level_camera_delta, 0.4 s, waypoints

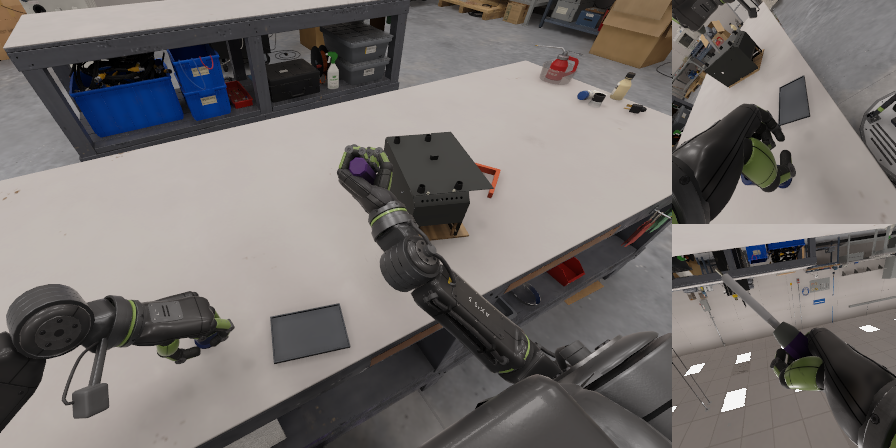R 67 279 471, 22 -60 77, -83 29 47, 0, tips 35 64 103, 20 39 66, 5 37 67, -9 32 64, -23 35 63. L -213 515 211, 3 100 2, -85 4 -53, 6, tips 17 -32 106, 18 -62 108, 6 -44 74, -10 -40 66, -21 -39 60. Base. Head -26 46. Camera 607, 0 72 69, 100 0 0

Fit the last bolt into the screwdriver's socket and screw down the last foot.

R574492645466522526500t499501500i500508491m499509491r499511488l501504482 L500500500t500501500i500500500m500500500r500500500l500500500 B500500500 E501500
